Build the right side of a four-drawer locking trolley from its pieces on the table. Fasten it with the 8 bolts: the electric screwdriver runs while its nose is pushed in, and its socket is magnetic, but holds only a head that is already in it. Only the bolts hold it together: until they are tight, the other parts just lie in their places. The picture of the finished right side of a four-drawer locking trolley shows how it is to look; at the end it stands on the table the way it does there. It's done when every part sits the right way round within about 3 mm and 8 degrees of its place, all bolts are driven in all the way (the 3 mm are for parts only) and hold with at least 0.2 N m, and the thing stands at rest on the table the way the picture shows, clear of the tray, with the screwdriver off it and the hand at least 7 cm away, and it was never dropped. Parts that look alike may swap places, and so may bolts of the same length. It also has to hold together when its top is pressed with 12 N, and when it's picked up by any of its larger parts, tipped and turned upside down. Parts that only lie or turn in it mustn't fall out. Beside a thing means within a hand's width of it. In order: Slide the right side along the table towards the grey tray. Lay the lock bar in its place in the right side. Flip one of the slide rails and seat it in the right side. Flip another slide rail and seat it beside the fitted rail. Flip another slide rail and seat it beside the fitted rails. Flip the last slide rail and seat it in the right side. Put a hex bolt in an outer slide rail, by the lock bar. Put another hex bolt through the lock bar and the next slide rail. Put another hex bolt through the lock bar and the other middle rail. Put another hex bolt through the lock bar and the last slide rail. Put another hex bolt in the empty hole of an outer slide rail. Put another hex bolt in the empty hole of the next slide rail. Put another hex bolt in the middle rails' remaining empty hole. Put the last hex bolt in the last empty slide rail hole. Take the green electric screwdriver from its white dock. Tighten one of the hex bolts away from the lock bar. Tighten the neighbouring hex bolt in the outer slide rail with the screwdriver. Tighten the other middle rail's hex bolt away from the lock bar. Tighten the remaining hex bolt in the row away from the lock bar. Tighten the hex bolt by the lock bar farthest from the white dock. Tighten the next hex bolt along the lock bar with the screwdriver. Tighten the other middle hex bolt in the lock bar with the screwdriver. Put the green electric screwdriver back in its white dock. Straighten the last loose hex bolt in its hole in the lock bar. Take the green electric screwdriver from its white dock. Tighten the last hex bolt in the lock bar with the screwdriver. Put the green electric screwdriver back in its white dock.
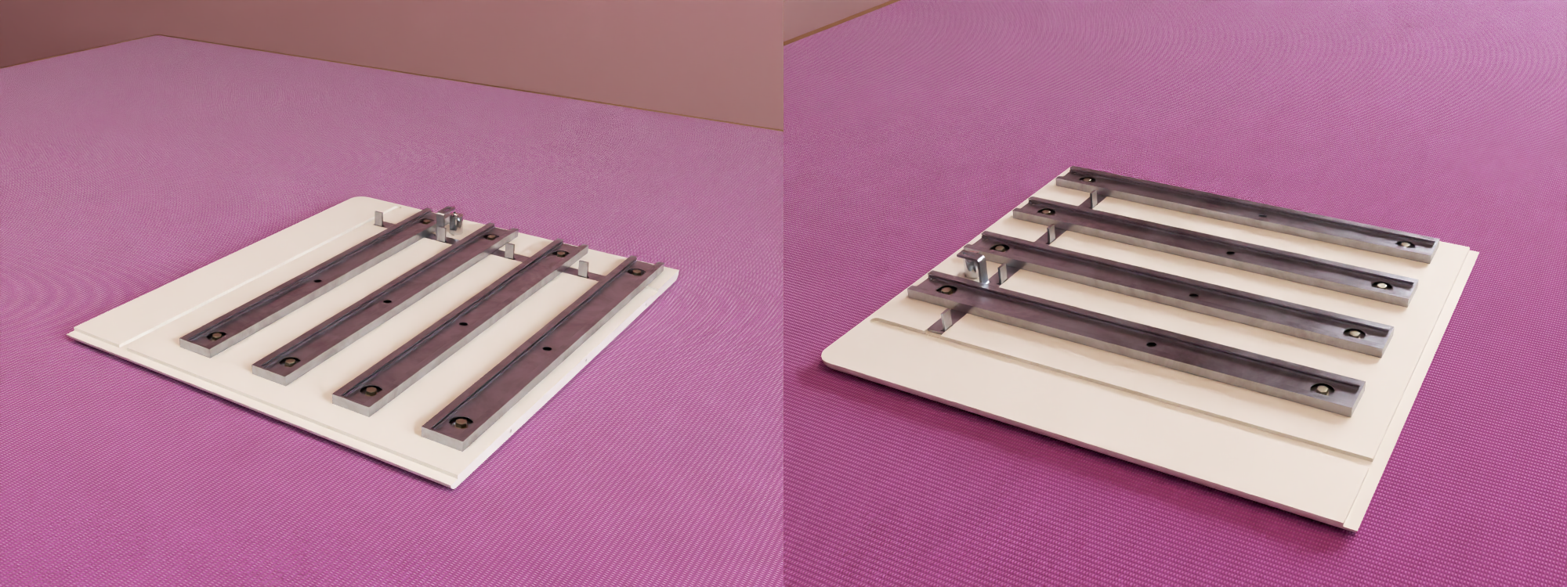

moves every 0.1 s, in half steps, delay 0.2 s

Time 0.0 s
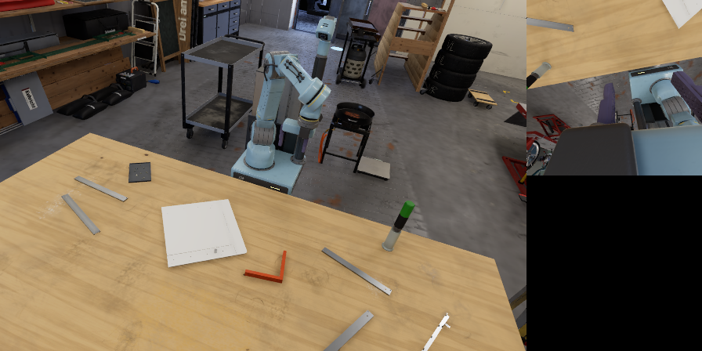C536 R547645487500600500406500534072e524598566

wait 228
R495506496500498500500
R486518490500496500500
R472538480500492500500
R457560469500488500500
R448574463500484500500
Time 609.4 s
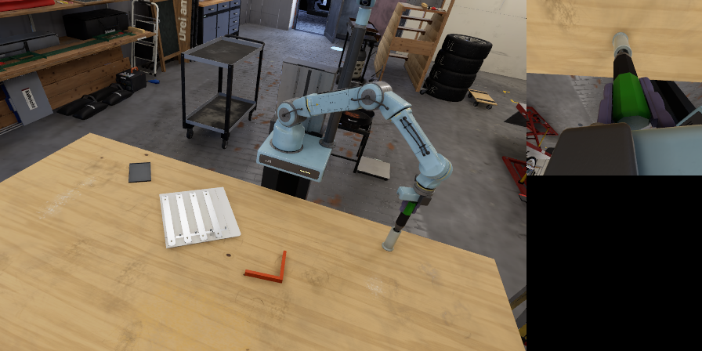C536 R658686471500600500400500505032e612603530

R502420501
R493424502
R482426503
R452450509
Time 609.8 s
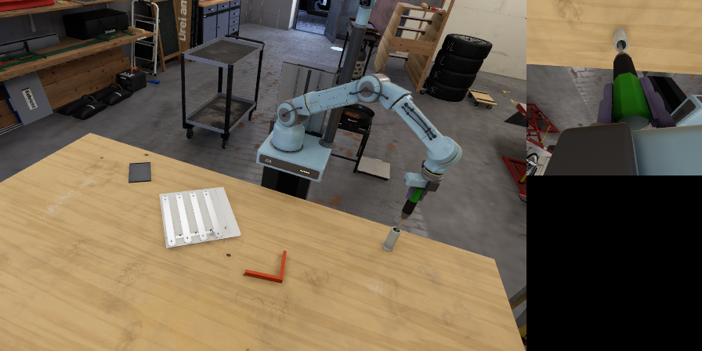C536 R658669471500600500400500506032e609597533

R417482514500498500500
R396498515500496500500
R394500516500496500500
R395502521501496502500
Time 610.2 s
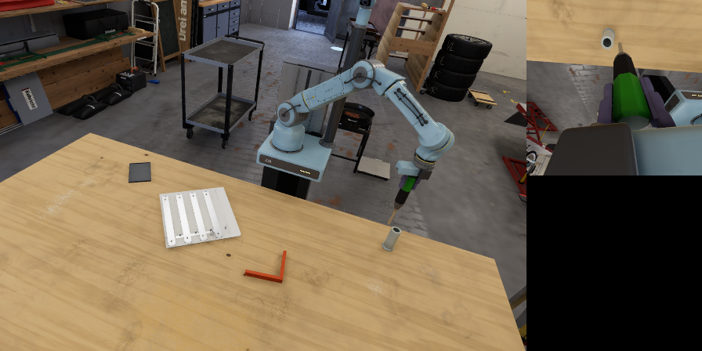C536 R642664474501600500400501504032e599585537

R394500522501496502500
R395500521500496500500
R393502518500496500500
R395502519
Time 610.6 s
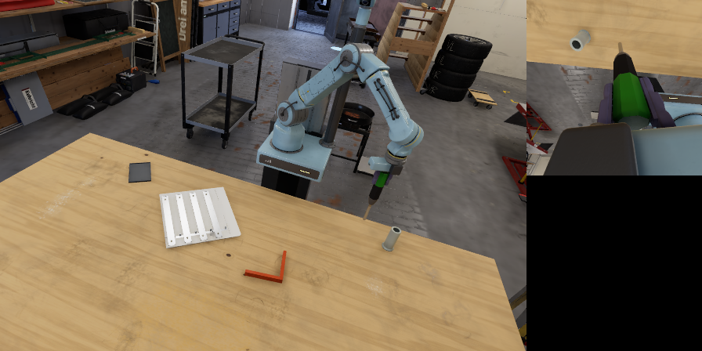C536 R622664477500600500400500501032e589577541

R393502520501496502500
R393500520
R391500519500496500500
R395502519500496500500
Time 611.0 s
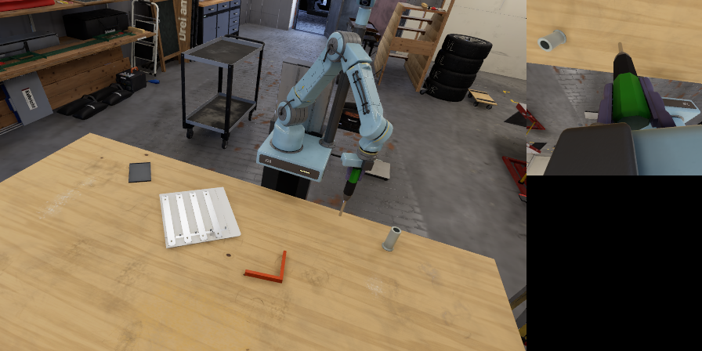C536 R598665482500600500400500498032e577570545

R393504520499496502500
R391504519499496502500
R395500521e465488515
R392500522502498501500
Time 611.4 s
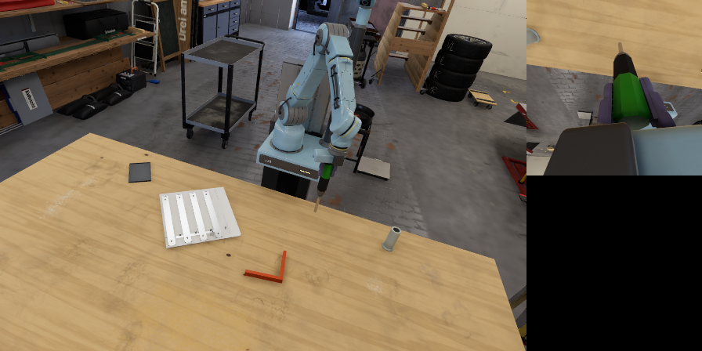C536 R575667486500600500400500495032e565565549

R399502522500496500500
R396504523500496500500
R397502521499496502500
R399502522499496502500
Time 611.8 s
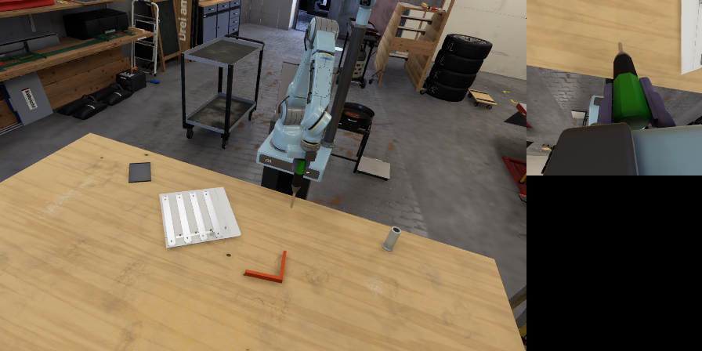C536 R548668491501600500400501493032e555562552

R396502523
R398502524500496500500
R397500527
R398500532499496502500
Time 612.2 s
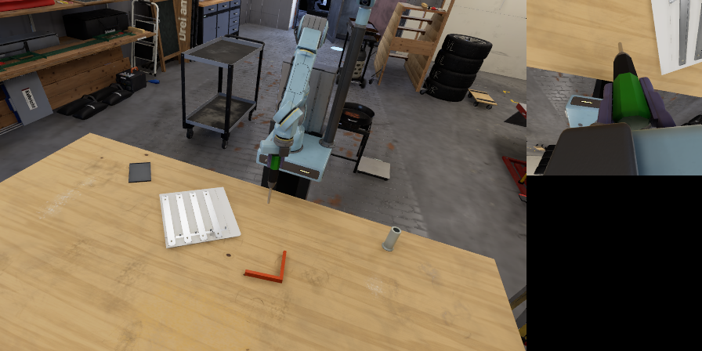C536 R529668495500600500400500490032e548562553

R400500532499496502500
R397502534
R397504536500496500500
R398502538
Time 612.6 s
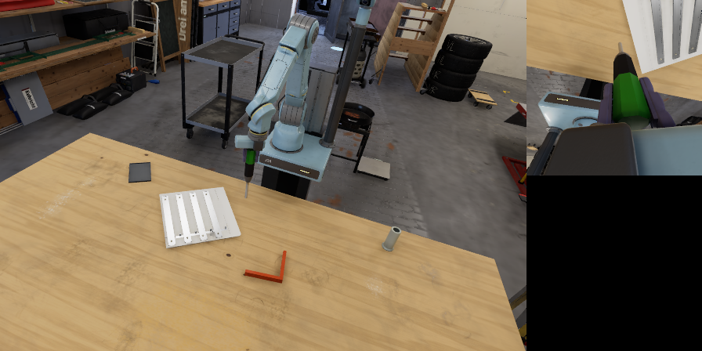C536 R503669503500600500401500487032e537563553

R402500539502496501500
R402500537
R402504537499496502500e456516494
R410516533
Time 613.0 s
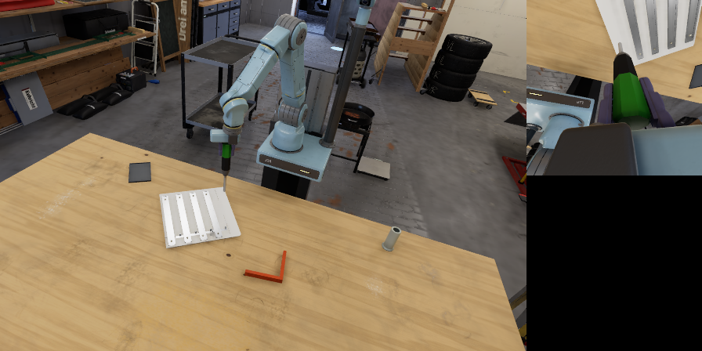C536 R481670511501600501401501484032e526565553

R426530527499498502500
R452538516
R479540507
R496528501
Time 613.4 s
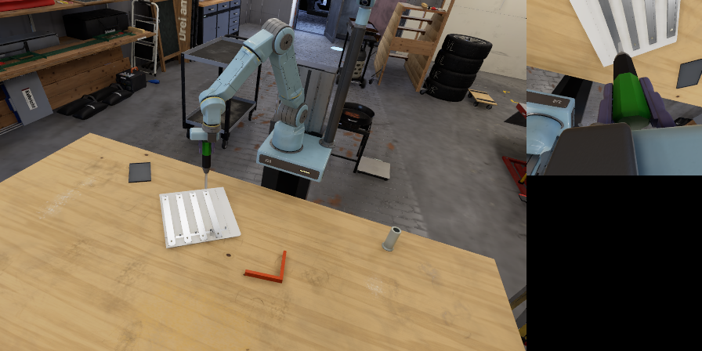C536 R465677517500600500402500482032e516570550

R500508500500500500500
R502498501
hold
hold
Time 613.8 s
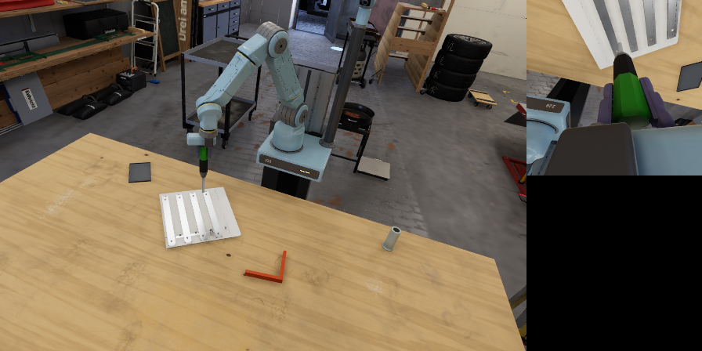C536 R464680517500600500402500482032e514572548

hold
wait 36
R491500502
R481506507
R468512512
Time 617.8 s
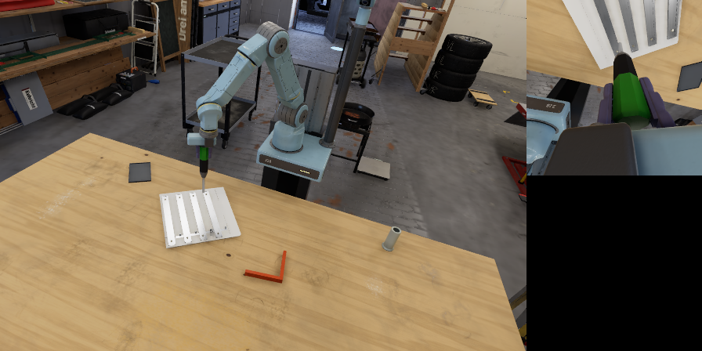C536 R464681517500600500402500482032e513572548

R456518517
R455520519
R465518515
R479516509
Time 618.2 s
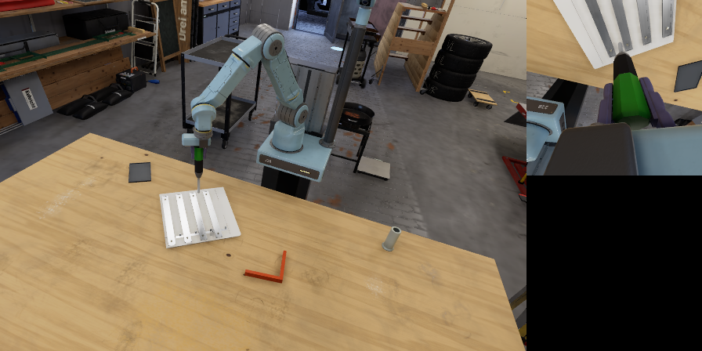C536 R458683520500600500402500482032e509575548

R491518504
R498510501
R499502502
hold
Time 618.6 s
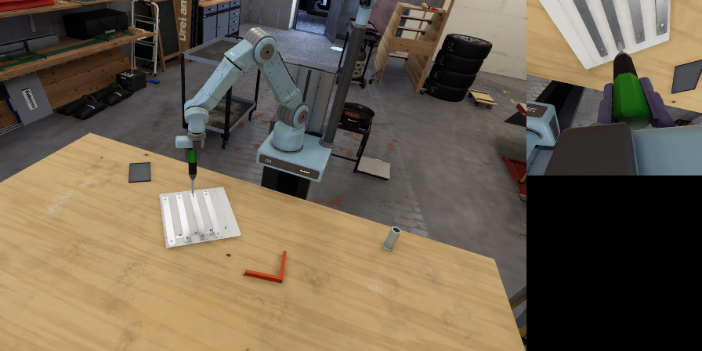C536 R452688522500600500402500482032e503578547

hold
hold
hold
hold
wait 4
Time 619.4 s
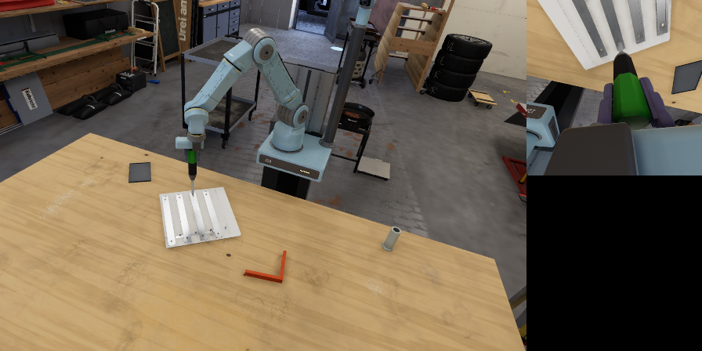C536 R452689522500600500402500482032e503578547

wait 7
R502498501
R502500501
R502502499
R500504500
R500504500
R500506500
R500508500
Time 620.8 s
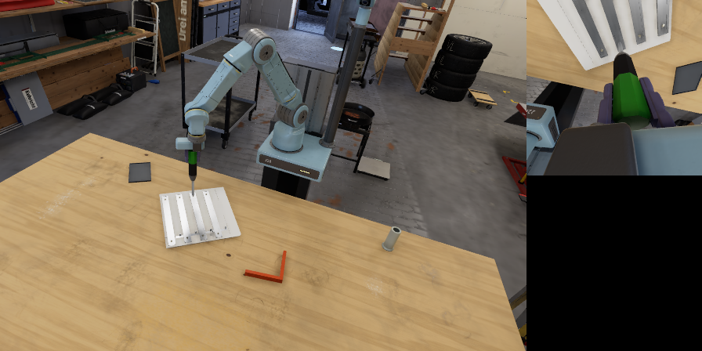C536 R452690522500600500402500482032e502579547

R500510500
R500512500
R498512499
R498510499
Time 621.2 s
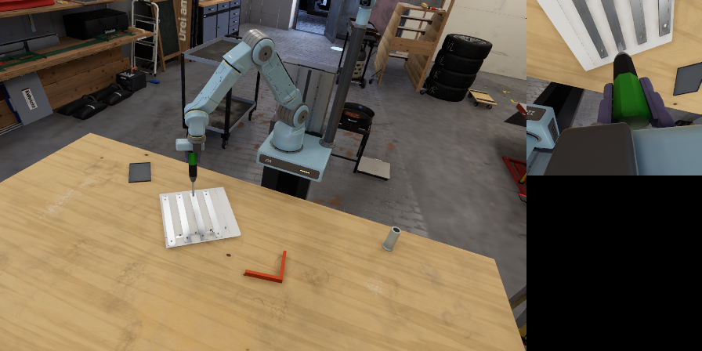C536 R453691522501600500402501482032e502580547

R500510500
R502510501
hold
R499510502
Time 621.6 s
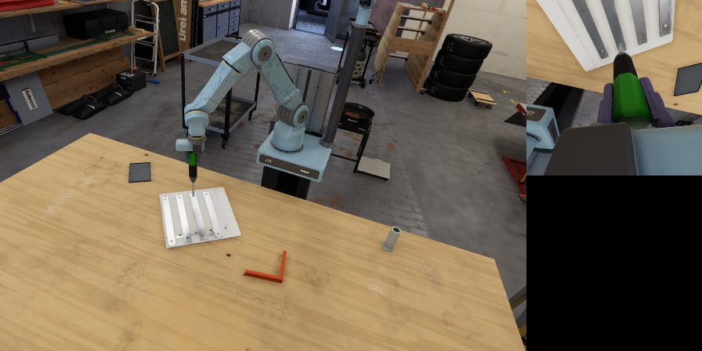C536 R453691522500600500402500482032e502580547

R498510501
hold
R498510499
R499510498
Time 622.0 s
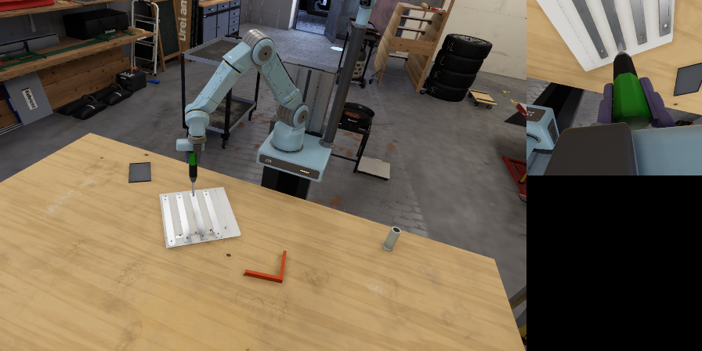C536 R453691522501600499402501482032e502580547

hold
hold
hold
hold
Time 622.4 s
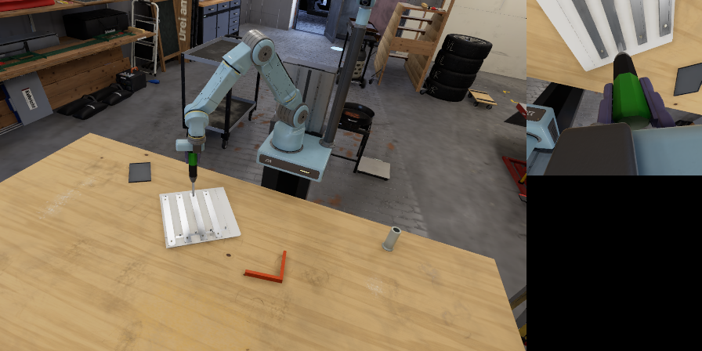C536 R453691522501600500402501482032e502580546

R500510500
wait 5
R498508499
R500498500
R504492499501500504500
R516494496501500511500
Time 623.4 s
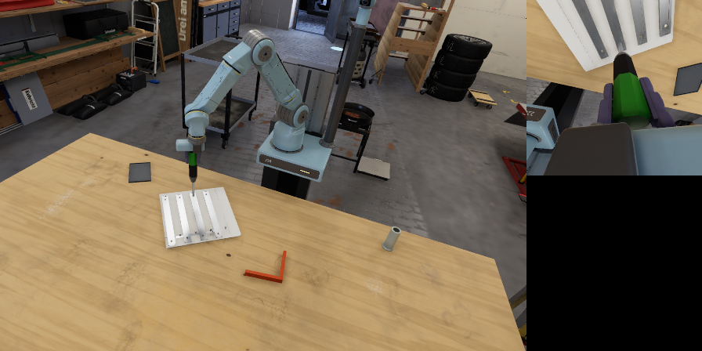C536 R453691522501600500402501482032e502579547

R524500494504500516500
R529502493505500518500
R527502493503500518500
R525504492504500514500
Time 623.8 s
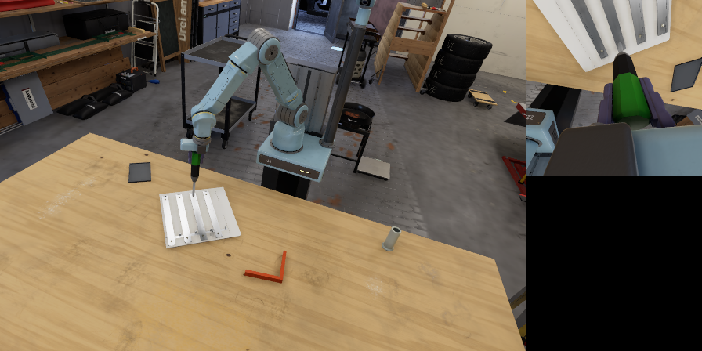C536 R456690521492600502402492482032e507578545

R522506494504500514500
R522506494504500514500
R522506496504500514500
R518506497503500511500
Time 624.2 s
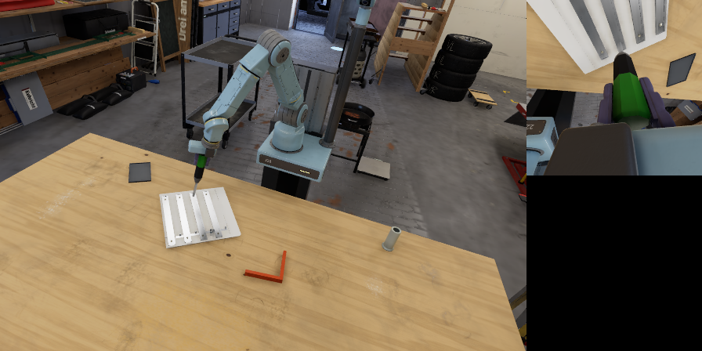C536 R462692520479598505404480482032e518577538

R511502499502500507500
R500498500500500500500
R491494504498500493500
R482492505497500489500
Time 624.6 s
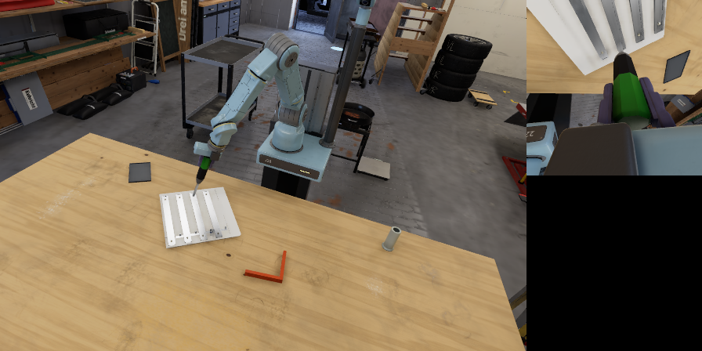C536 R465693519474596507405475481032e522577534

R480492505497500487500
R480492505497500487500
R480492505497500487500
R479492507497500489500
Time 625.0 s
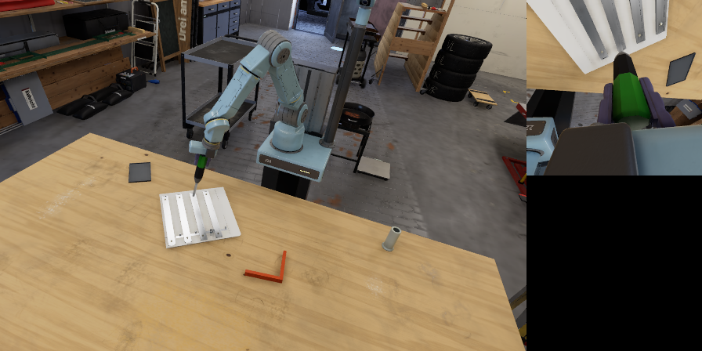C536 R461692520482598505403483482032e516577539

R479494507497500489500
R478494506496500486500
R478496506496500486500
R477496508495500488500
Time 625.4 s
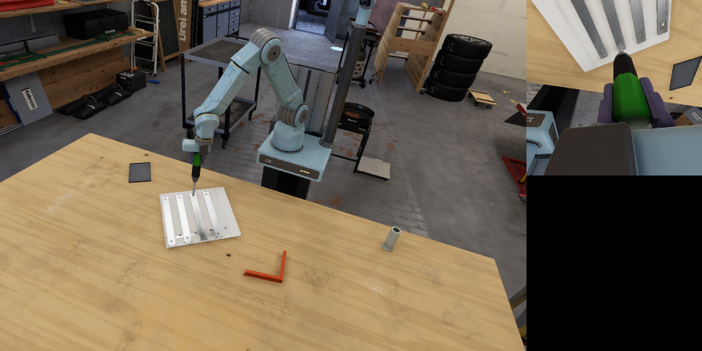C536 R456691521494600502402494482032e506578545

R479496507497500489500
R482496505497500489500
R487498503
R502498501501500504500
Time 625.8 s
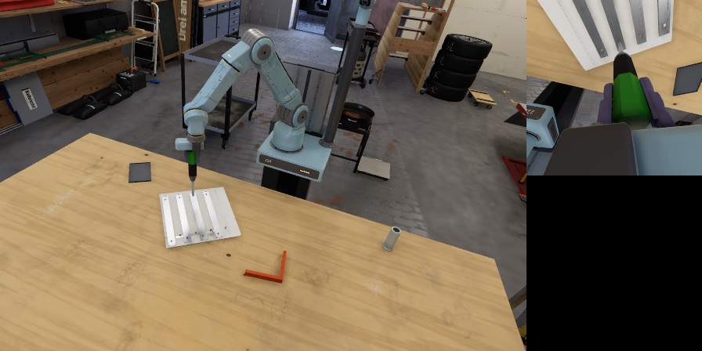C536 R452690523502600499402502482032e501579548

R513498497502500509500
R511498497502500507500
hold
hold
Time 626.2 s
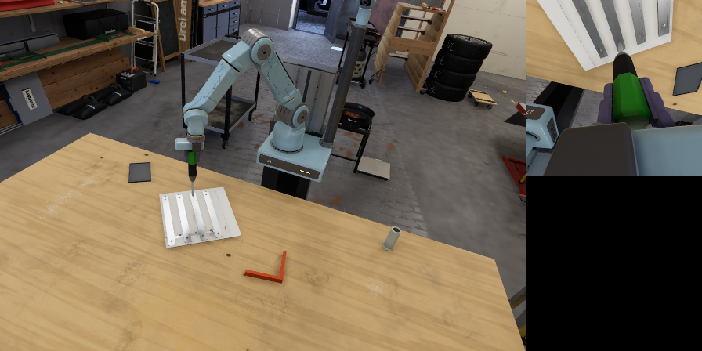C536 R452690522500600500402500482032e502579548

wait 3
R500500500
R500504500
R500508500
R500510500
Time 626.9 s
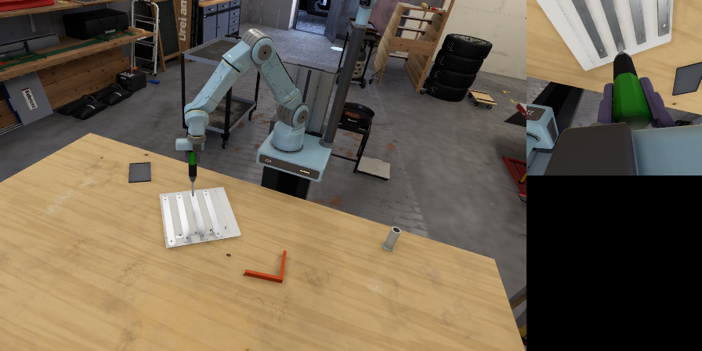C536 R452690522500600500402500482032e501579548

R501510498
hold
R502508499
hold
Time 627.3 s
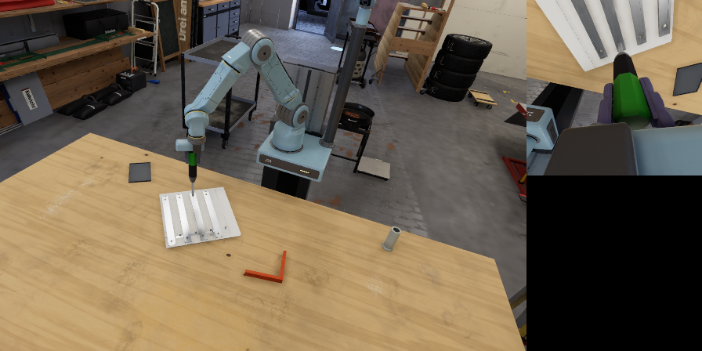C536 R452691522500600500402500482032e501580547

R501506502
R499506502500500500500
hold
R498506501
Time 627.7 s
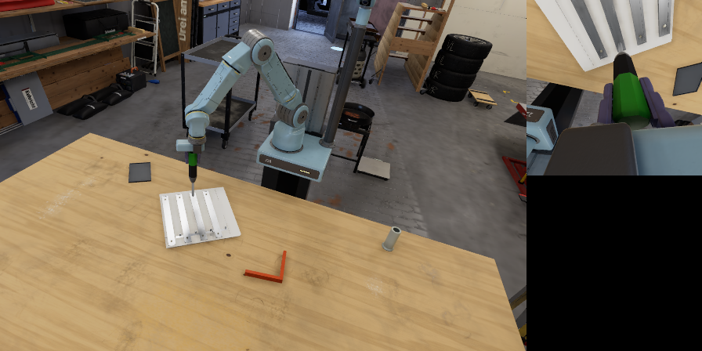C536 R453692522500600500402500482032e501580547

R498506499
hold
R501506498
hold
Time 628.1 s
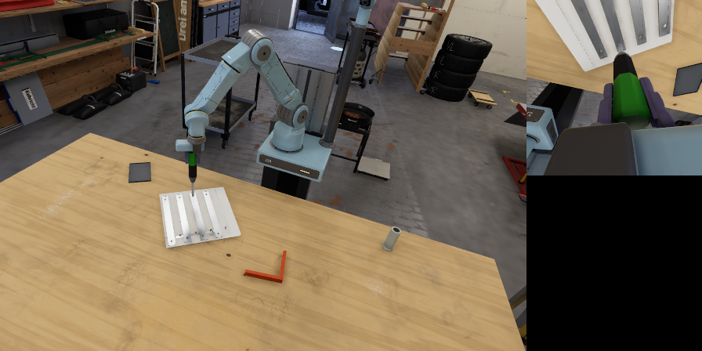C536 R452692522500600500402500482032e501580547

R502504501
hold
hold
hold
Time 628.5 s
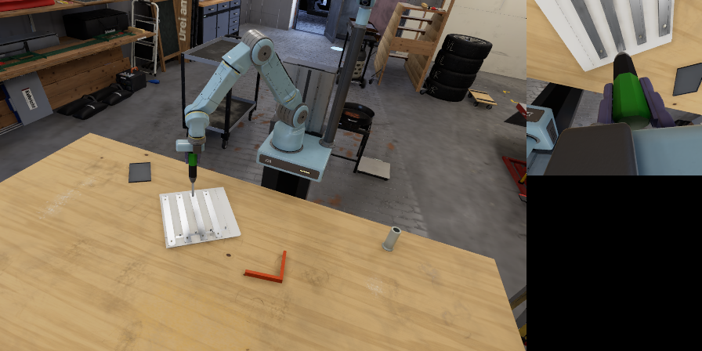C536 R453692522500600500402500482032e501580547

hold
hold
hold
hold
